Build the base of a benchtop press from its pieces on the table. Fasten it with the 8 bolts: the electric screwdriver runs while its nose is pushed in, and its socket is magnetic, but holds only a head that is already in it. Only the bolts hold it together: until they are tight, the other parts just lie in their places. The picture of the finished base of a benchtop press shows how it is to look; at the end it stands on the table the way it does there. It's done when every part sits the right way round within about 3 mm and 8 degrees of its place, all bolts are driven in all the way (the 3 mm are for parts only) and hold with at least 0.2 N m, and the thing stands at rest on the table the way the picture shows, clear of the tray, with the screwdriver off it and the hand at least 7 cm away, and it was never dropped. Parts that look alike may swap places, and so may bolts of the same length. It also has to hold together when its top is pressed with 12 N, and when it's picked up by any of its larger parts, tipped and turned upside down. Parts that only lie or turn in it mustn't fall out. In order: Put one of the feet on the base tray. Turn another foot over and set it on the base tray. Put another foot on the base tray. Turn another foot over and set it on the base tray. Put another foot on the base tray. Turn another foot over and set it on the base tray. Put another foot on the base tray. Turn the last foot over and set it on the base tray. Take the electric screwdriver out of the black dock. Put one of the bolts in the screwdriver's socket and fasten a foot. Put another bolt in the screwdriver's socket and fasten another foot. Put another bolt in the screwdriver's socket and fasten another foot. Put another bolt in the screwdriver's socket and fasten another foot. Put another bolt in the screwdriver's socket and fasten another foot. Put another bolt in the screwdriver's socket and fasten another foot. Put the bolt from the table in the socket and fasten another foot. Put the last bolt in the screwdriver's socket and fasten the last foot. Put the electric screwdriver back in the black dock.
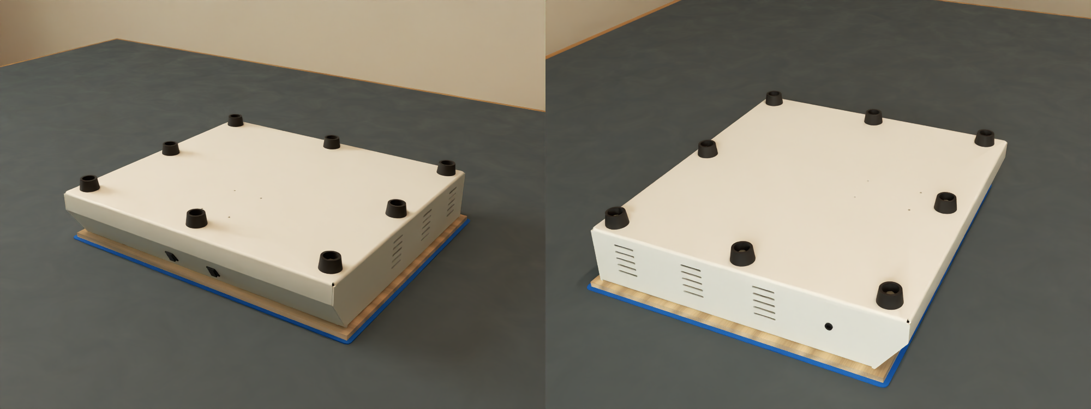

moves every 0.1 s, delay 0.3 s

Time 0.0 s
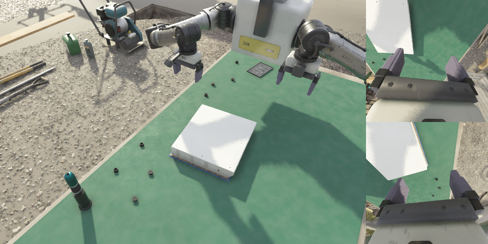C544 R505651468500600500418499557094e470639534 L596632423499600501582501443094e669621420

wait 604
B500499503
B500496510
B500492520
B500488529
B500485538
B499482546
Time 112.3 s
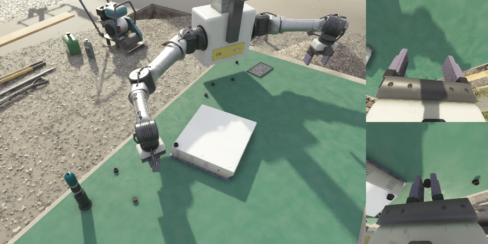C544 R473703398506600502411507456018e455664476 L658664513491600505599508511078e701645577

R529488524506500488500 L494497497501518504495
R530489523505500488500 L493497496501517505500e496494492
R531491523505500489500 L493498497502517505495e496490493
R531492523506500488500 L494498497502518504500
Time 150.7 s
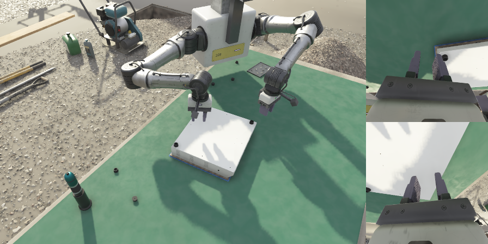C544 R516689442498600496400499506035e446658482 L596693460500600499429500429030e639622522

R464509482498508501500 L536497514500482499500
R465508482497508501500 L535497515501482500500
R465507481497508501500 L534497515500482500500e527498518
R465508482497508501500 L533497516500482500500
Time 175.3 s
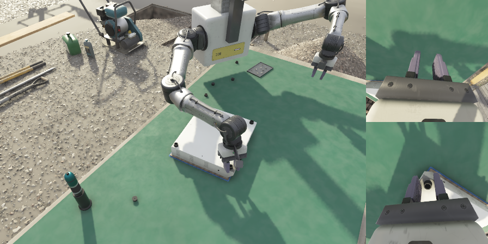C544 R548703389506597475403500476030e491663463 L671685517499600500582501443030e700627592

R500485500
R500480500
R500479500
R500482500
R500488500
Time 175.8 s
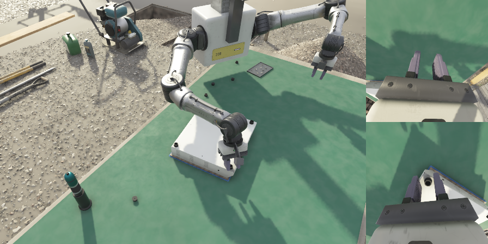C544 R548699389506596474403500476030e491661463 L671685517499600500582501443030e700627592

hold
hold
hold
hold
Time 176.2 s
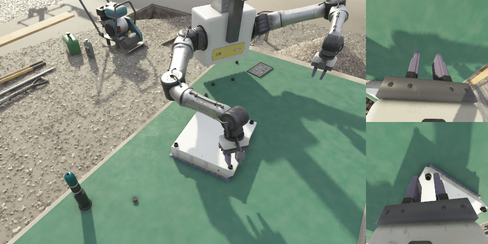C544 R548692389506596474403500476030e491658462 L671685517499600500582501443030e700627592

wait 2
B497498502
B489494506
B479488513
B469482519
B459478524
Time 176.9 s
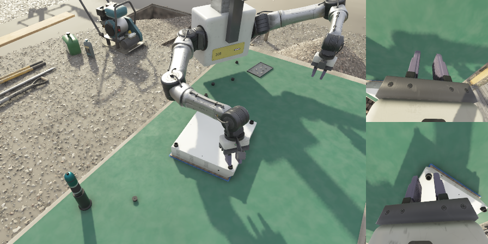C544 R548692389506596474403500475030e491658462 L670685517499600500583501444030e700627593

B452475528
B447473532
B444473534
B442474534
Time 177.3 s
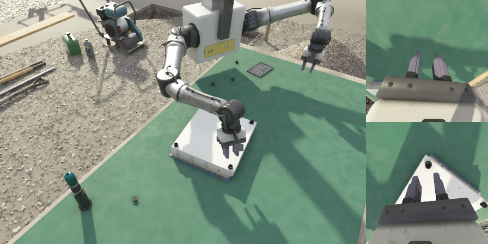C544 R546692399508597475405499469030e486658468 L661685535499600500586501449030e688627609

R499500501 B443476532
B446479530
B452483527
B460487522
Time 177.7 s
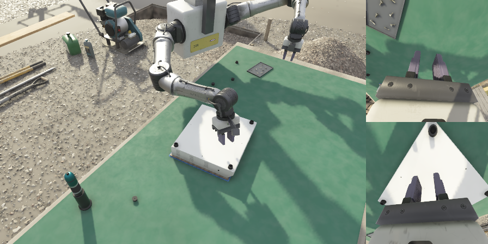C544 R544693417510597476408499460030e478658478 L644685564499600500591501458030e663627639

B470491517
B481494511
B492497505
hold
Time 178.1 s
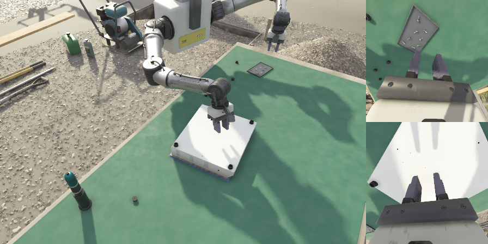C544 R541693433512597477412499453030e470658488 L629685586499600500594501465030e642627664

hold
hold
hold
hold
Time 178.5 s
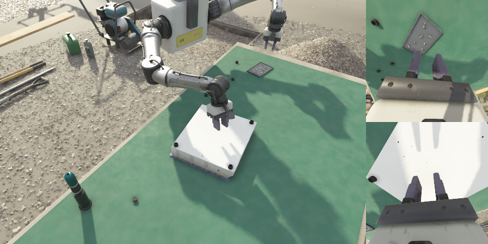C544 R541692434512596477412499452030e468658491 L627685589499600500594501466030e637627670

hold
hold
hold
hold
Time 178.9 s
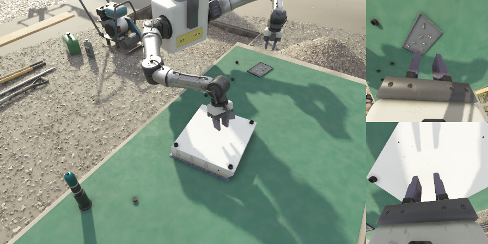C544 R541692435512597477412499452030e468658491 L627685589499600500594501466030e637627670

hold
hold
hold
hold
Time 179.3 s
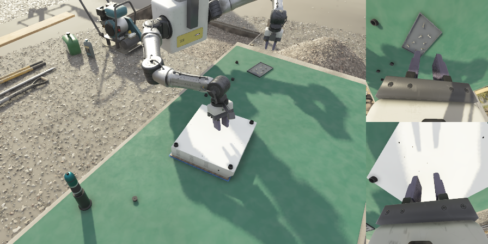C544 R541692435512597477412499452030e468658491 L628685589499600500594501466030e637627670

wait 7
R499500502 L498501499500500500503
R497499506501500500500 L490503495500499500500
R494498512501501501500 L480505490500498500505
R491497517502502501500 L470508485500497500500
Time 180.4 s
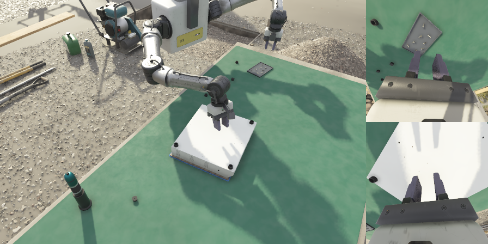C544 R541692435512596477412499452030e468658491 L627685589499600500594501467030e637627670

R489497522503502501500 L463511481500496500500e498492469
R487497527504502502500 L457513479500496500500
R485496531504502502500 L455513478500495500500
R484496534504502502500 L453514477500495501500e491492454
